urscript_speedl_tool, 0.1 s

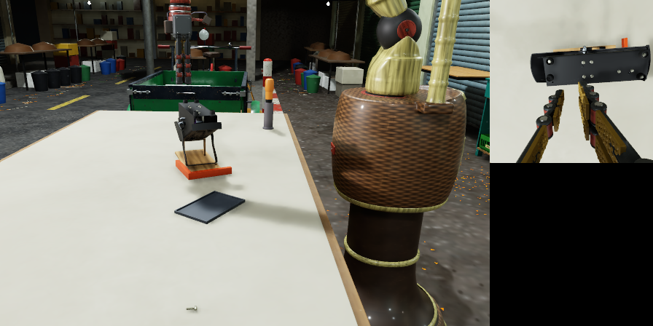R -190 139 1254, 0 100 1, 31 1 -95, 24. Base. Camera 400, 0 31 95, 100 -1 0

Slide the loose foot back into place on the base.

speedl(in_tool([0.009, -0.067, 0.016, 0.00, 0.00, 0.00]), a=5)
rq_move(209)
set_base([0.000, 0.000, 0.00])
